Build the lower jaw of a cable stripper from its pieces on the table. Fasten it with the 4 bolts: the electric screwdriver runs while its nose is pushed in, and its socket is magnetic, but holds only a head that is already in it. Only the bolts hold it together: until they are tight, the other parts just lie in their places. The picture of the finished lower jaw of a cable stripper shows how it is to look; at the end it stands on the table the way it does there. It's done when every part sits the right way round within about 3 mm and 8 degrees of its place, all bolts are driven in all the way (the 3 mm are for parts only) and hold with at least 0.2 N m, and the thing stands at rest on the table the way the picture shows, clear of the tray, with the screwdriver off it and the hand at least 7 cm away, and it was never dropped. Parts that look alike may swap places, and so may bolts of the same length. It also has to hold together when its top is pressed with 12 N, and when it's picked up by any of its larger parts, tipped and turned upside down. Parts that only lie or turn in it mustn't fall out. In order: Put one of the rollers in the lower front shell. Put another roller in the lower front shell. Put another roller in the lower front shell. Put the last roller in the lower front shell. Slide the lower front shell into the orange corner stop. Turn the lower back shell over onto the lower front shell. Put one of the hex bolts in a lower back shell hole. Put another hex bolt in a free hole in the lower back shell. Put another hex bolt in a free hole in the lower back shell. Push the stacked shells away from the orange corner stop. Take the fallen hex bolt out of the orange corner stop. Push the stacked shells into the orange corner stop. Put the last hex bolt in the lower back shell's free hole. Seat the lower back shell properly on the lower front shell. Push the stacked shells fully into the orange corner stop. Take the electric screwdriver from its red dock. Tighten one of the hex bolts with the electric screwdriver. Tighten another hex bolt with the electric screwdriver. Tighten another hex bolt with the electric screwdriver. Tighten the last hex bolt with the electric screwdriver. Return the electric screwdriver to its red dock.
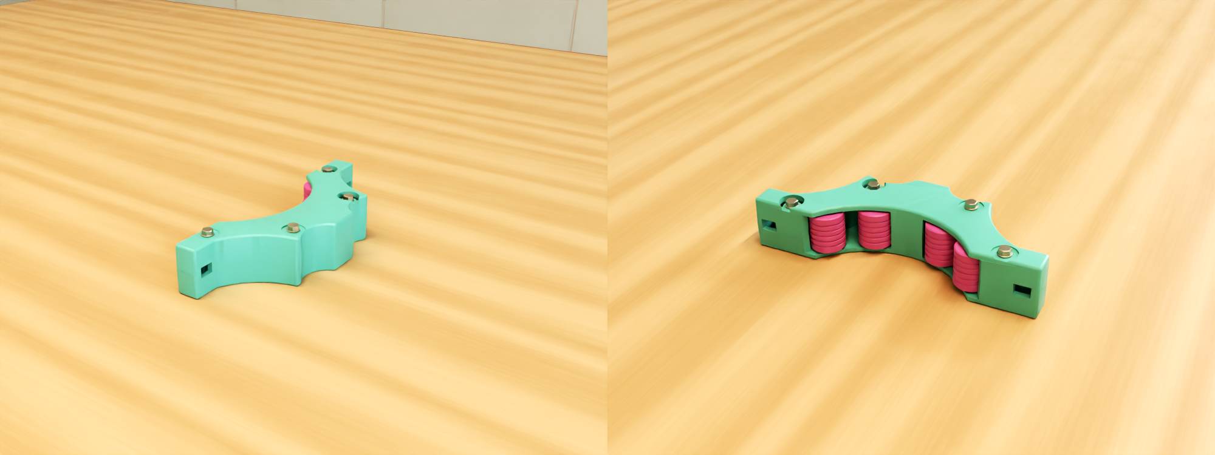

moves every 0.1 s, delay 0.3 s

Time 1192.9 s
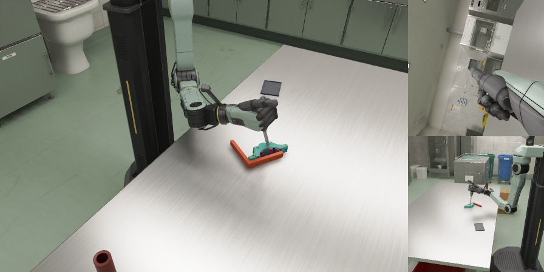C538 R551635467585462537544513411000t580614595i529541575m506538573r485539578e476672558

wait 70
R500499501499499501500
R501498503498499503500
R501497506495498505500
R501496509491496507500
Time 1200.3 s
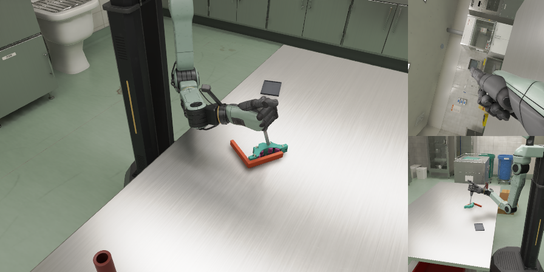C538 R551635467585462537544513411000t580614595i529541575m506538573r485539578e476672558

R502494511489496509500
R504494512488496511500
R504496514487495511500
R504498516486495511500
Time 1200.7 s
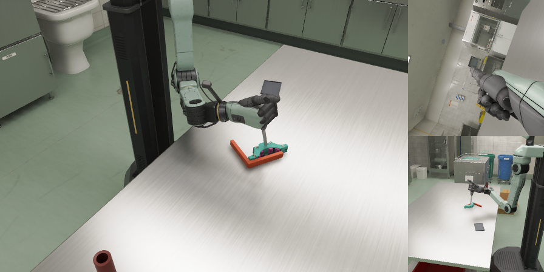C538 R552634470586473544547508412000t580614595i529541575m506538573r485539578e476672556

R505499517486495511500
R507499519486495510500
R508502522486494510500
R508505525486494509500
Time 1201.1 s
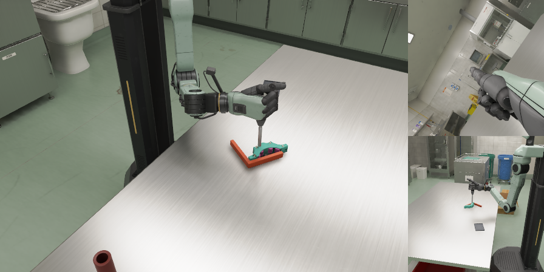C538 R554634477585496552552499415000t580614595i529541575m506538573r485539578e477671553

R508508527487494508500
R507511528489493507500
R506513524492494505500
R505512517495496503500
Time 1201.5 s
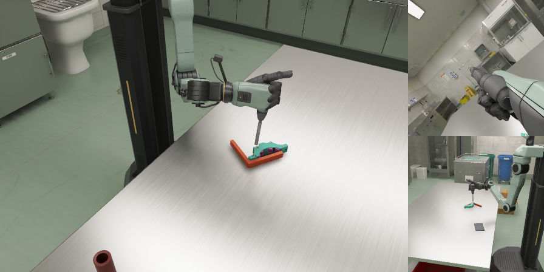C538 R557636488580518558560489421000t580614595i529541575m506538573r485539578e477672555

R503509510497497502500
R501505504
R500501501
R500500500499500501500
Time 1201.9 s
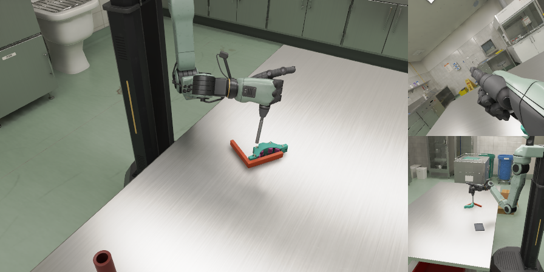C538 R559642497574529561566485427000t580614595i529541575m506538573r485539578e477672559

R500499500
hold
hold
hold
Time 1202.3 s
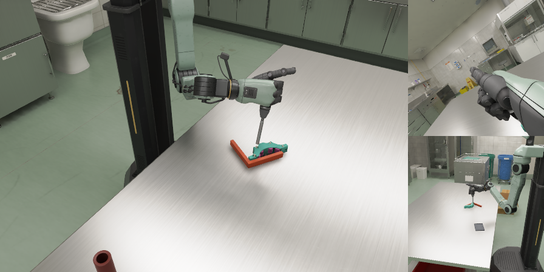C538 R560643498573529561567485427000t580614595i529541575m506538573r485539578e477672559

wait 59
R499502501
R499504501
R500504501
R500504500
R499503500
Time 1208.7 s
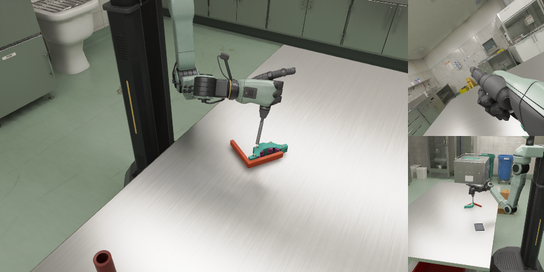C538 R559644498573530561567485427000t580614595i529541575m506538573r485539578e477672560

R499502500
R499501499
R499501497
R498500496
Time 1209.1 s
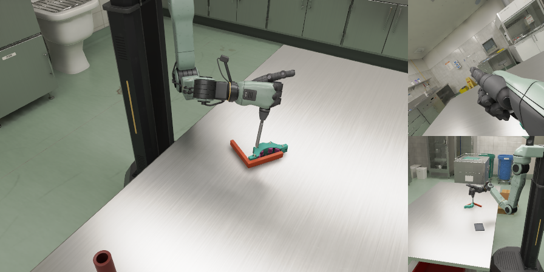C538 R559646498573529561567485427000t580614595i529541575m506538573r485539578e477672560

R498500496
hold
R498501497
hold
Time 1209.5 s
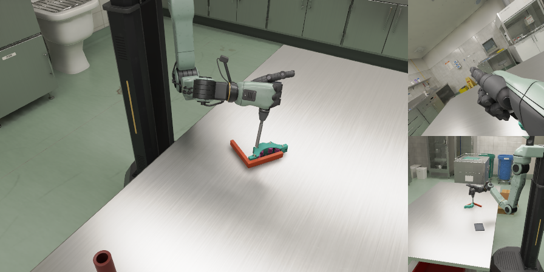C538 R559646497573530561567485427000t580614595i529541575m506538573r485539578e477672560

hold
hold
hold
hold
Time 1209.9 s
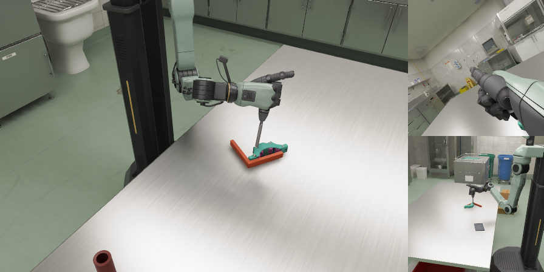C538 R558646497573530561567485427000t580614595i529541575m506538573r485539578e477672559

hold
hold
hold
hold
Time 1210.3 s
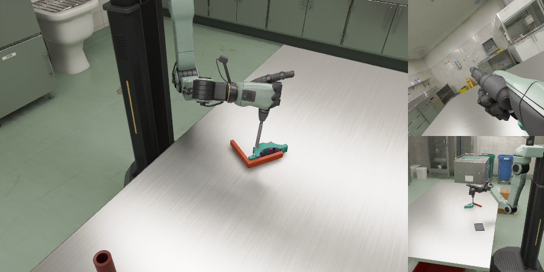C538 R558646497573530561567485427000t580614595i529541575m506538573r485539578e477672559

hold
hold
hold
hold
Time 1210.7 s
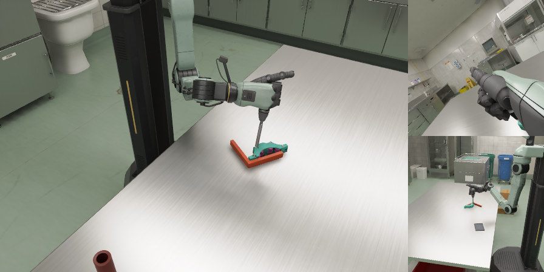C538 R558646497573530561567485427000t580614595i529541575m506538573r485539578e477672559

hold
hold
hold
hold
hold
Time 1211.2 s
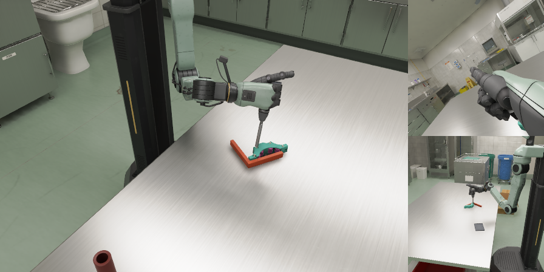C538 R558646497573530561567485427000t580614595i529541575m506538573r485539578e477672559

hold
hold
hold
hold
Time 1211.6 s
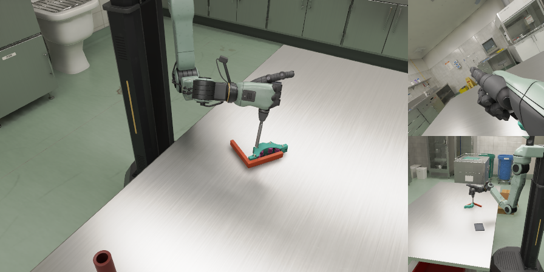C538 R558646497573530561567485427000t580614595i529541575m506538573r485539578e477672559

hold
hold
hold
hold
hold
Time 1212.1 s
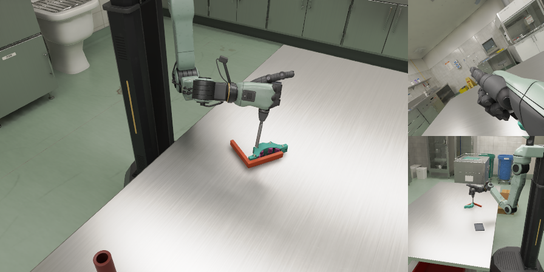C538 R558646497573530561567485427000t580614595i529541575m506538573r485539578e477672559

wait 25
R499500497
R498498494501500499500
R495496491504500498500
R493495488506500498500
R492494486507499497500
R493493485508499496500
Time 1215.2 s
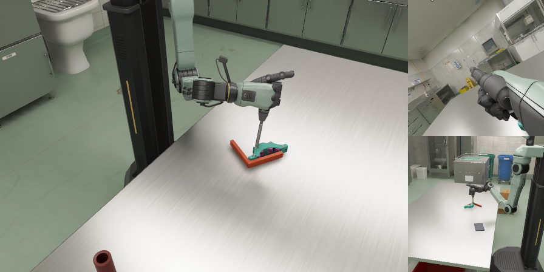C538 R558645496574527562567486427000t580614595i529541575m506538573r485539578e477672558

R493493485508500496500
R492494484508500497500
R493495484508500497500
R494497486507500497500
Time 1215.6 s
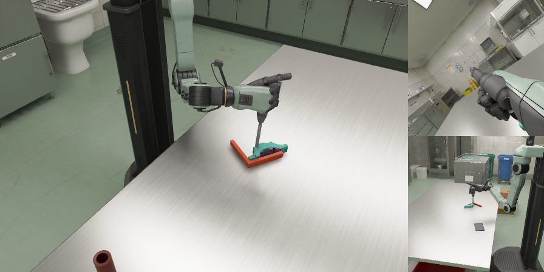C538 R555641490574515565567491426000t580614595i529541575m506538573r485539578e477671554

R495499490505500497500
R497502494503500499500
R499504498
R500505499
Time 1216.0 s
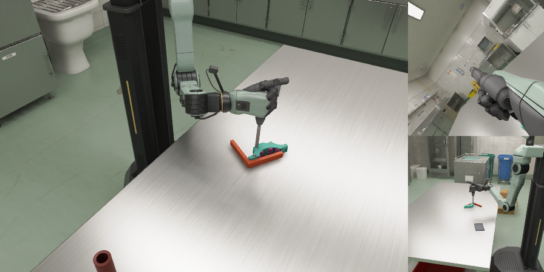C538 R553638485575502566566497425000t580614595i529541575m506538573r485539578e477671550

R500505499
R500505499
R500505499
hold
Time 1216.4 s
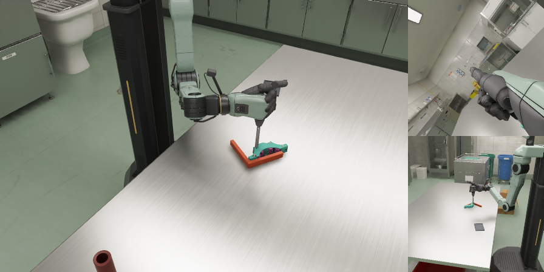C538 R552639484575501566566498425000t580614595i529541575m506538573r485539578e477670550

R500505499500500500500
hold
R500505499
R500506499
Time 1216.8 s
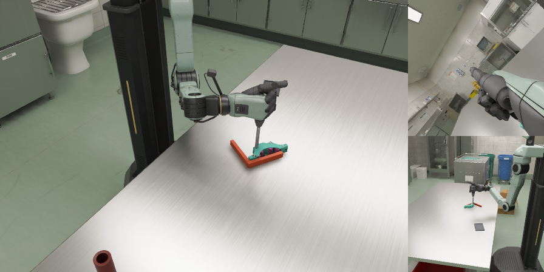C538 R552639484575501566566498425000t580614595i529541575m506538573r485539578e477670550

hold
R500506498
R499507498
hold
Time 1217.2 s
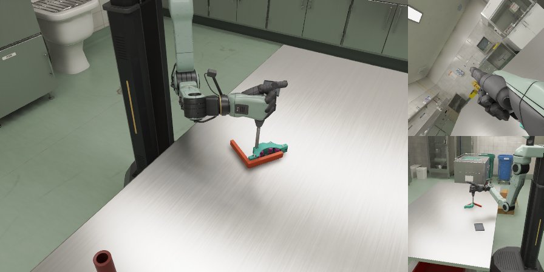C538 R552640484575502566566497425000t580614595i529541575m507538573r485539578e477671550

R500507498
hold
R500508498
hold
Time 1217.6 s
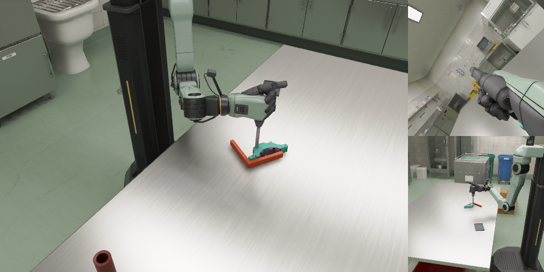C538 R552640484575502566566497425000t580614595i529541575m507538573r485539579e477670550

R500509498
hold
R501509498
R500510498
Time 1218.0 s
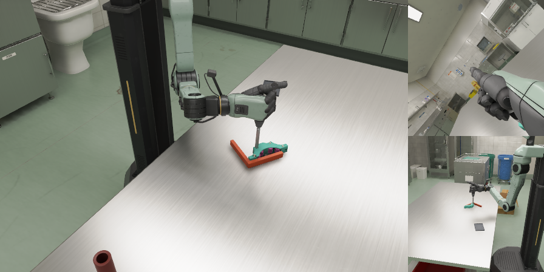C538 R552640484575503566566497425000t580614595i529541575m507538573r485539579e477670550

R500510498
hold
hold
R500510497
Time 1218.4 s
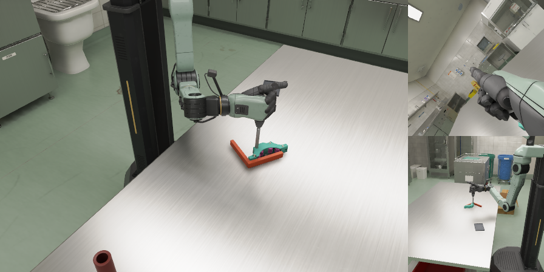C538 R552641484575503566566497425000t580614595i530541574m507538573r485539579e477670550

hold
hold
hold
hold
